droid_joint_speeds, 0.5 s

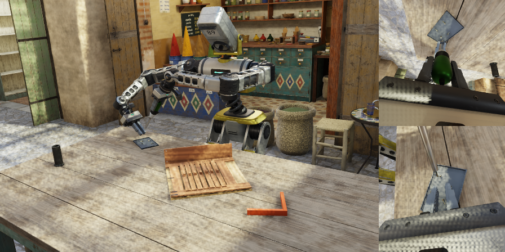R joints 42 76 -59 87 -53 72 -96, 391 -333 61, 0 71 -71, 100 0 0, 16. L joints 88 -3 -83 84 90 -61 -4, 388 -216 213, 1 -58 -82, 100 0 1, 36. Torso joints 362. Base. Camera 1705 1019 677, -75 -59 -30, -60 80 -6

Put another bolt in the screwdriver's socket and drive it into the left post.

[0.07, -0.02, 0.02, 0.11, -0.05, -0.01, 0.18, 0.86, 0.27, 0.21, 0.17, 0.06, 0.31, -0.36, -0.08, 0.77, -0.008, 0.000, 0.000, 0.000]
